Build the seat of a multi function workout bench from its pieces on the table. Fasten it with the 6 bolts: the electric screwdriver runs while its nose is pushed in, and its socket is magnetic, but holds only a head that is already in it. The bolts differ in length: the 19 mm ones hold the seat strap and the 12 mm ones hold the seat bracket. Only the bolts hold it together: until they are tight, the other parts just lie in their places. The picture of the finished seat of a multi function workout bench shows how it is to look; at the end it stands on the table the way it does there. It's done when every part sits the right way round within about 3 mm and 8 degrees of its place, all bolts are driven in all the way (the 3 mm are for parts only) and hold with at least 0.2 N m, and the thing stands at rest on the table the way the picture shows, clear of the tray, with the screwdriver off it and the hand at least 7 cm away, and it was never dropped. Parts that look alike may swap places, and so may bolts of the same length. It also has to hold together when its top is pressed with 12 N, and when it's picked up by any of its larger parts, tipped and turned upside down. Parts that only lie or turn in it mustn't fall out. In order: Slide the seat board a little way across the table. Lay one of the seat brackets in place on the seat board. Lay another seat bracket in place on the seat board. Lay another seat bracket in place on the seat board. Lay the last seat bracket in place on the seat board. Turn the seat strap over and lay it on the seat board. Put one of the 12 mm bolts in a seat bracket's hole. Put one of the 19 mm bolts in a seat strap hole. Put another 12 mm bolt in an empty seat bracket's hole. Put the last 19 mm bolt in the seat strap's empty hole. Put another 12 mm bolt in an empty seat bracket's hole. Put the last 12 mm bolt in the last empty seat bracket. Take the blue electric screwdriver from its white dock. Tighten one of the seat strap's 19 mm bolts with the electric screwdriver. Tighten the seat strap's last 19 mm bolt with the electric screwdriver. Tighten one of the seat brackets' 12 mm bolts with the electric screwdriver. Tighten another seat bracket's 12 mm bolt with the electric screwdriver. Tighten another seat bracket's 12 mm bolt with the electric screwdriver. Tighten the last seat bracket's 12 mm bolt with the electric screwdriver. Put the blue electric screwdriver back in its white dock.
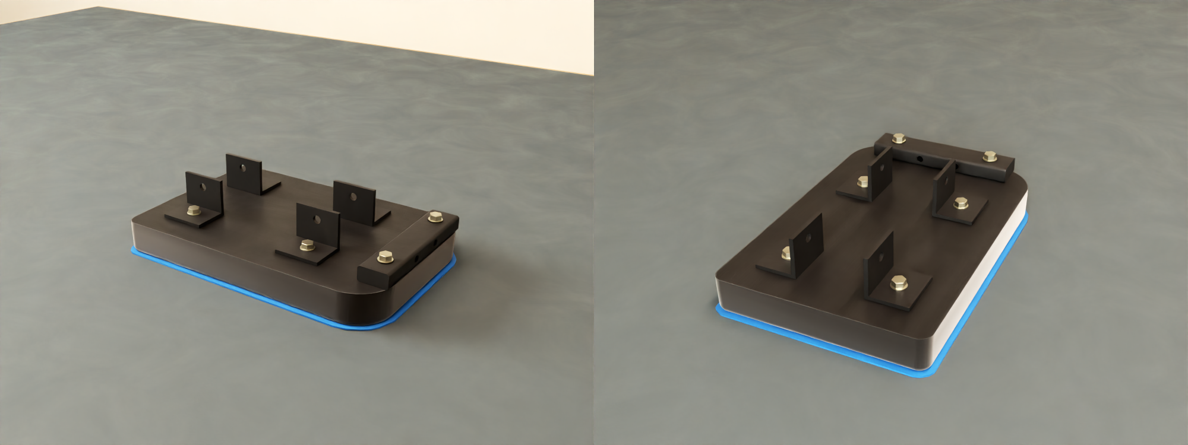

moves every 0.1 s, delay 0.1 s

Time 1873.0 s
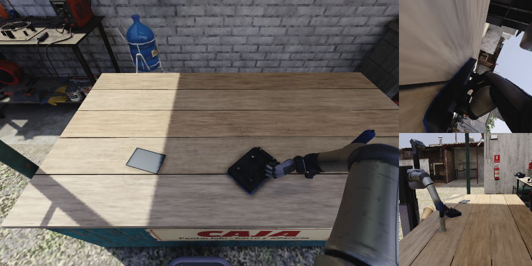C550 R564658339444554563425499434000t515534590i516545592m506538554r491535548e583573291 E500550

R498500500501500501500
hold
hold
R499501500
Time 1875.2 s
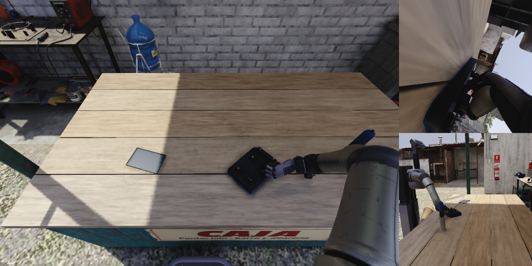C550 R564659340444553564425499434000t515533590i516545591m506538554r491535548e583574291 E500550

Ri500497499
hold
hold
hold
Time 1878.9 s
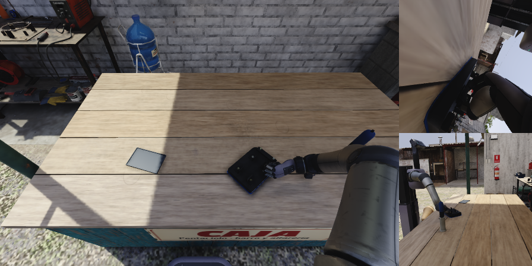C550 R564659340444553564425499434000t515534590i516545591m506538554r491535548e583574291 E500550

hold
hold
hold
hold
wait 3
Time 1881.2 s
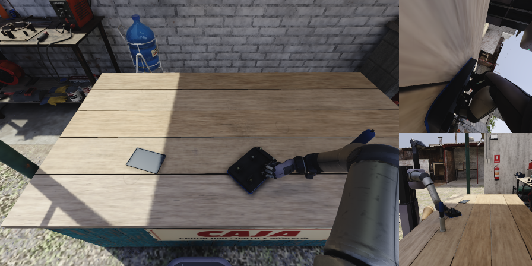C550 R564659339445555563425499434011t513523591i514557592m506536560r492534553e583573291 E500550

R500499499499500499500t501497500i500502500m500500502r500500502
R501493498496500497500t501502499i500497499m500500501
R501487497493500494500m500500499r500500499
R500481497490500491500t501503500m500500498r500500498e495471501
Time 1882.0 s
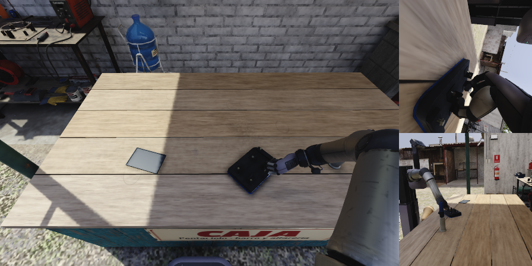C550 R565653338452569555424500434009t515524590i515555591m506537559r492534553e581563292 E500550

hold
Rt500501499i500499500
R499499499t499500500i500500501m500500504r500499503
Rt500500501
hold
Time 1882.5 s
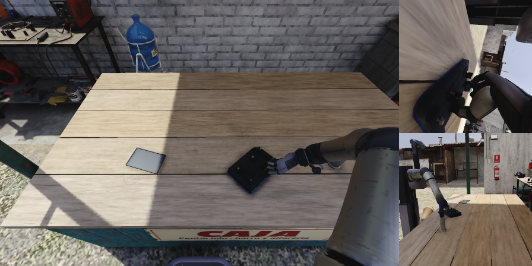C550 R565653338453570554425500434008t514524590i515555591m506536561r492534554e580562292 E500550

hold
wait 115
R499498499
R499494499
R499491499
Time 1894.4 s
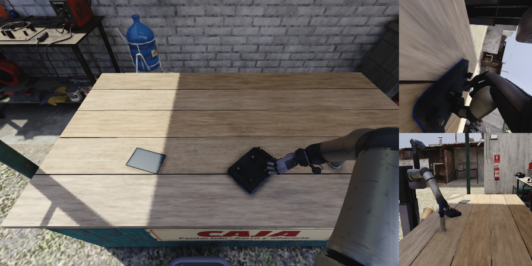C550 R565652338453570554425499434009t515524591i515555592m506536563r492534555e580562292 E500550

R499491499
hold
hold
R499499499
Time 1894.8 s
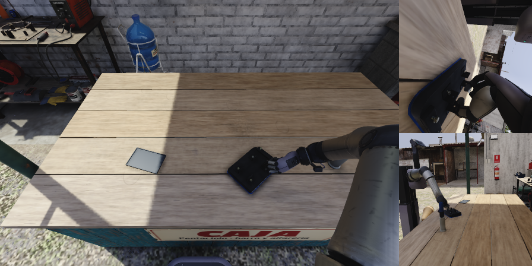C550 R565650338453570554425500434009t515524591i515555592m506536563r492534555e580560291 E500550

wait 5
Ri500501501
Rt500496504i499506507m499500506r500500503
Rt500487512i500518513m498507524r499500517
Rt500474513i502528511m498529538r498518540
Rt500473508i504523505m498548534r498548542
Rm500545517r499551528
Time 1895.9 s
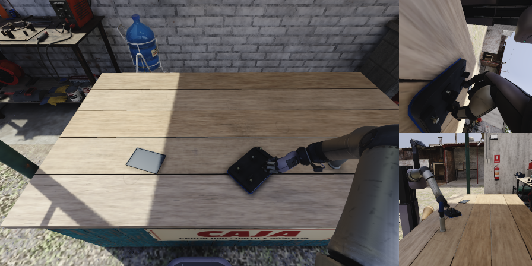C550 R565650338453570554425500434048t515505604i515580606m503552596r491540587e580560291 E500550

Rt498490498i502504499r500538506
Rt498495498i501503499m500511499r500514499
Rr500507498
Ri500503499
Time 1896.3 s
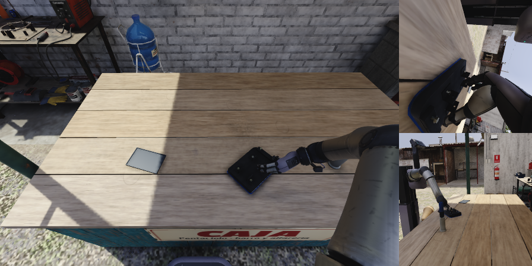C550 R565650338453570554425500434081t513491604i518586605m503588605r490586603e580560291 E500550

hold
hold
Rt500501501
hold
Rt500500501
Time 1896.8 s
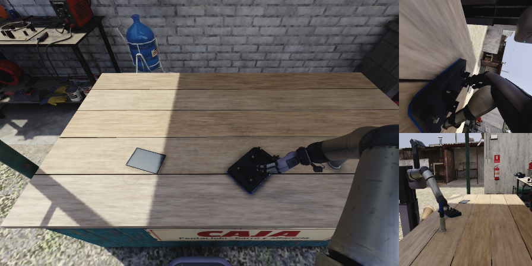C550 R565650338453570554425500434081t513490603i518589604m503590605r490590602e580560291 E500550

hold
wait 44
R501496495499502499500t500508501i500495501m500495500r500495500
R504491486497505498500
R507483473495510496500i500494500m500495500r500495500
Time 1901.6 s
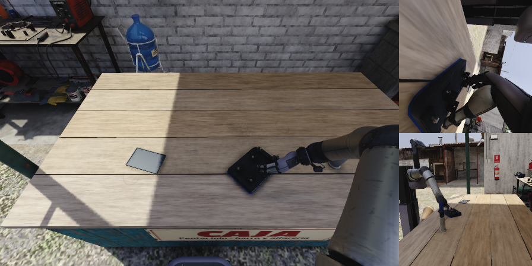C550 R565650337453570554424499435081t513492604i518587605m503589605r490588602e580560291 E500550

R510475460492515494500i500496500m500495500r500495500
R513469452489518493500t500505501m500498501
R516467448487520493500t500501500m500497500
R518466448485523493500t500499500e491449469
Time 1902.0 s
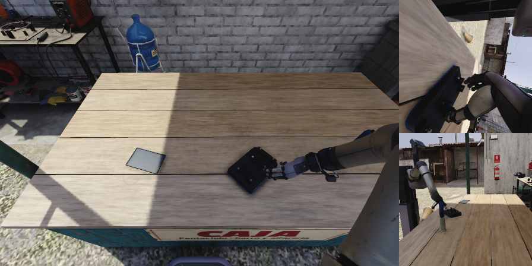C550 R570643325467578554414500449069t513500605i518581605m503583606r490581602e581542282 E500550

R521467449482526493500
R522469452479529494500
R524472456476532495500
R526476463475534497500
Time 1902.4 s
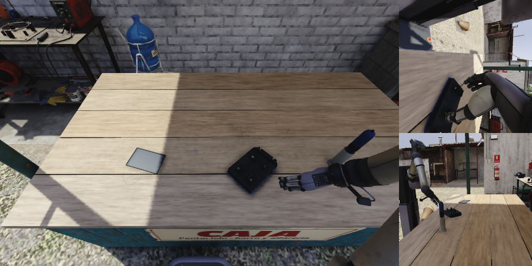C550 R578633308488589544403499476070t513498605i518581605m503581605r490581602e575528274 E500550

R527480470474535499500e479486501
R529484476474535502500
R530488482474535504500
R531491487475535507500
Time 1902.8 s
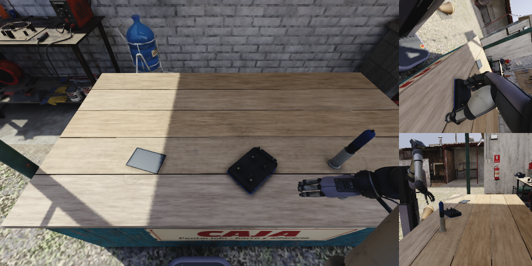C550 R588627298502598518401499516070t513498605i518581605m503581605r490581602e569525276 E500550

R531493492476535509500
R531495495477536511500
R533498497478536513500e522525508
R533500498480536516500
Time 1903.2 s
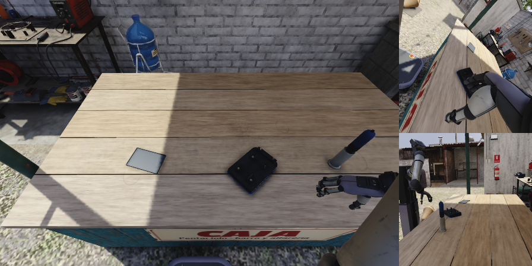C550 R597625294495600494413499550070t513498605i518581605m503581605r490581602e571529279 E500550

R534501499482535518500
R533501499484535520500
R533502499486535521500
R533502500488536522500
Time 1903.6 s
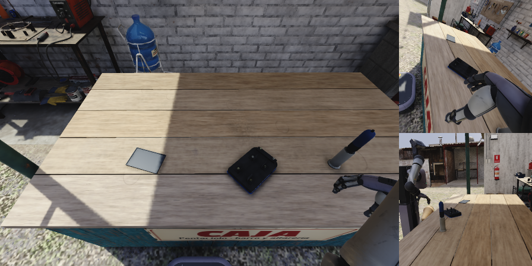C550 R608625294471593479440499580070t513498605i518581605m503581605r490581602e580538280 E500550

R534502500490536524500
R534501501493536525500e537532472
R534501502496536525500
R534501506498536525500
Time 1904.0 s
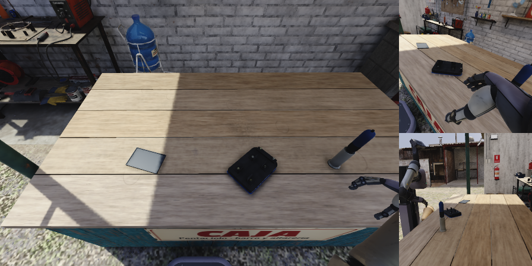C550 R619625294436576488482500598070t513498605i518581605m503581605r490581602e595552272 E500550

R534502510501536525500
R532501516504536525500
R530501521506536525500
R528500528509536524500
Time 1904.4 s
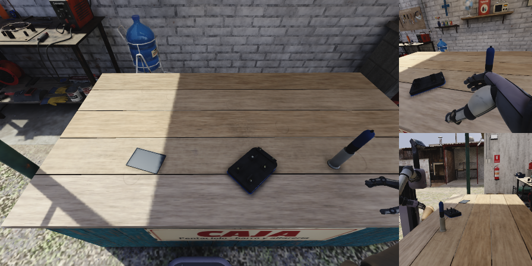C550 R630626299419555518522500598070t513498605i518581605m503581605r490581602e602562263 E500550

R527500535511536523500
R527500543513535521500e508516482
R526500551514534519500
R523499554514530516500
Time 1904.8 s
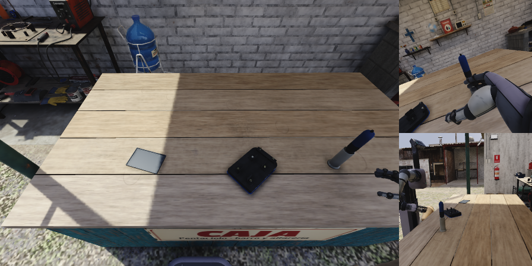C550 R639625312422529556558500581070t513498605i518581605m503581605r490581602e605567257 E500550

R518499553512526513500
R514499546510521509500
R511499538508516506500
R508499529506512504500
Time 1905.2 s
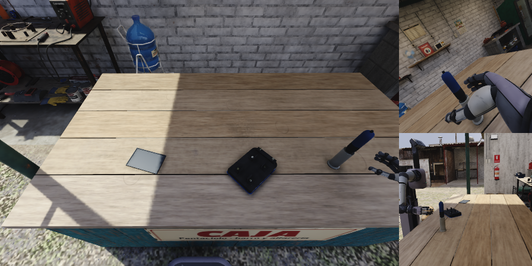C550 R646625329438509578579501562070t513498605i518581605m503581605r490581602e606573256 E500550

R505498522504509503500
R503498516503507502500e499507504
R501498511503505502500
R501499507
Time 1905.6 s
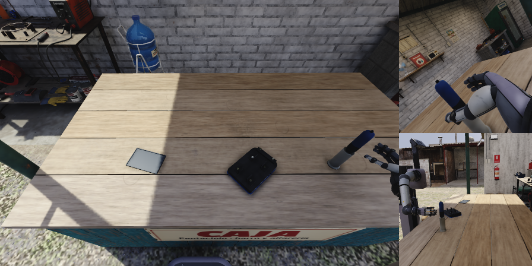C550 R648624336446503584584501554070t513498605i518581605m503581605r490581602e605576258 E500550

R501499505501502501500
R500499504501502500500
hold
R499499501
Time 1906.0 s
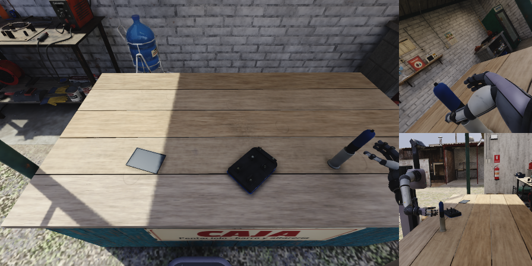C550 R649624338449501586586501551070t513498605i518581605m503581605r490581602e605576259 E500550

R499499500500500500500
hold
hold
hold
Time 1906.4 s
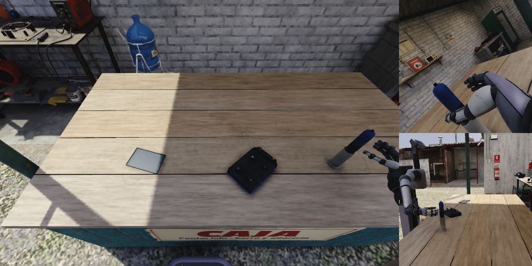C550 R649624338449500586586500551070t513498605i518581605m503581605r490581602e605576259 E500550

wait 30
R498498500t500502500i500497500m500497500r500497500
R494498507t500505500i500495500m500495500r500495500
R489497516i500495500m500495500r500495500
R485497524t500504500i500496500m500496500r500496500
R482497528i500498500m500499500
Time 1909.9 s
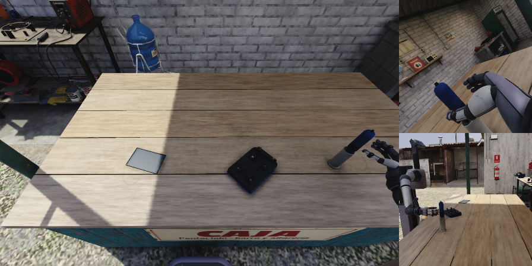C550 R648624340449500586586501551062t513502605i518576605m503576605r490576602e605576260 E500550

R482499529t500507500i500496500m500498500
R482499529t500509500i500495500m500497500
R484499528t500508500i500495500m500496500
R485499526t500497500i500502500m501500500
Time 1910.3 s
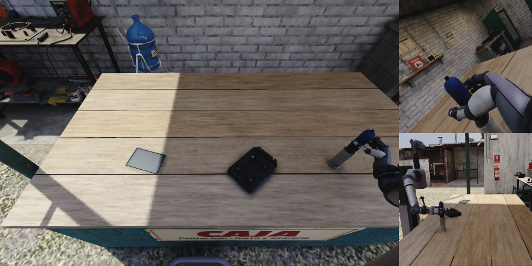C550 R642623351449500586586500551050t513510605i517571605m503573605r490574602e602575266 E500550

R488500518m500501500
R493499510m500502500
hold
hold
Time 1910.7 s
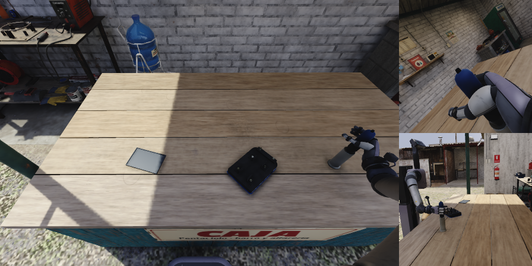C550 R639624356449501586586501551055t513506605i518573605m503573605r490574602e601576269 E500550

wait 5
Rt500502500i500497500m500498500r500497500
Rt500504500i500495500m500495500r500495500
Rt500504500i500495500r500495500
Rt500504500i500495500m500495500r500495500
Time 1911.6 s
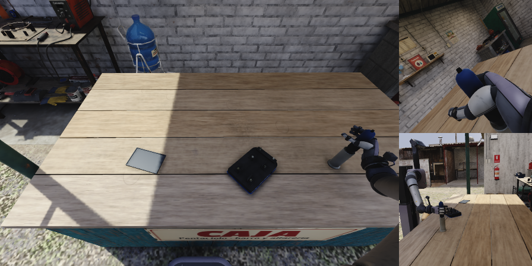C550 R639623357449501586586501551050t513508605i517570605m503571605r490571602e601576269 E500550

Rt500504500i500495500m500495500r500495500
Rt500504500i500495500m500495500r500495500
Rt500504500i500495500m500495500r500495500
Rt500504500i500495500m500495500r499495500
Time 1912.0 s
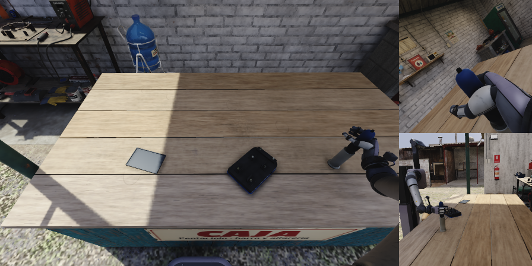C550 R639623357449501586586501551041t513512605i517565605m504565605r490565602e601576269 E500550

Rt500504500i500495500m500495500r499495500
Rt500505500i500495500m500495500r500495500
Rt500505500i500495500m500495500r500495500
Rt500505500i500495500m500495500r500495500
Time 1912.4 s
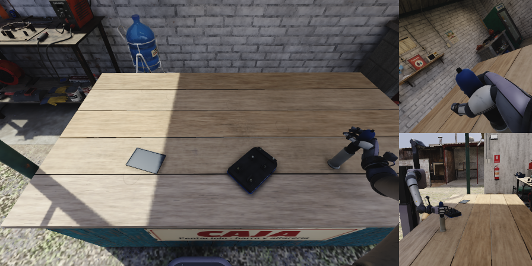C550 R639623357449501586586501551028t513517605i517558605m504558605r489558602e601576269 E500550

Rt500505500i500495500m500495500r500495500
Rt500505500i500495500m500495500r500495500
Rt500505500i500495500m500495500r500495500
Rt500505500i500495500m500495500r500495500
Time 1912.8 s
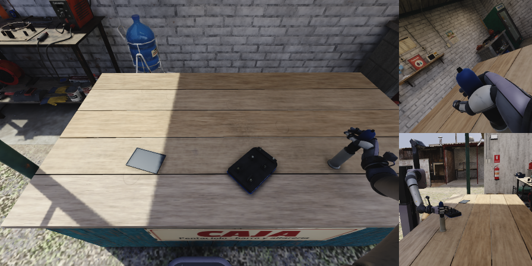C550 R639623357449501586586500551016t513523605i517551605m504552605r489552602e601576269 E500550

Rt500506500i500494500m500495500r500495500
Rt499506500i500494500m500495500r500495500
Rt499506500i500494500m500495500r500495500
Rt500502500i500498500r500494500
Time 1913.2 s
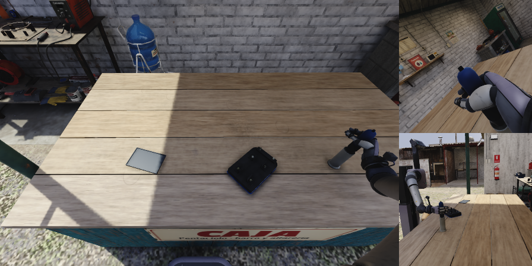C550 R639623357449501586586500551006t513528605i517546606m504547605r489547602e601576269 E500550

Rt502513495i499491496m500498498r500495500
Rt504527487i499483491m500495496
Rt506536478i498478487m500492494
Rt505529482m500493496
